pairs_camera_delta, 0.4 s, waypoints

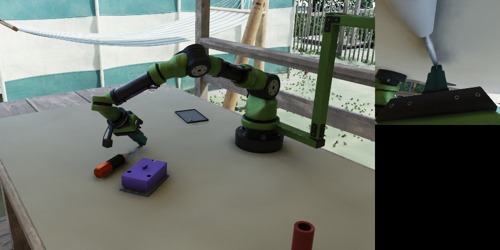R -155 52 1316, 46 53 71, -86 8 50, 2. Camera 548, 1 -94 -35

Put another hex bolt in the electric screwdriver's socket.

position x=-5 y=+1 z=+1 rotation rx=-7.6 ry=+5.0 rz=-13.8 grip=-2
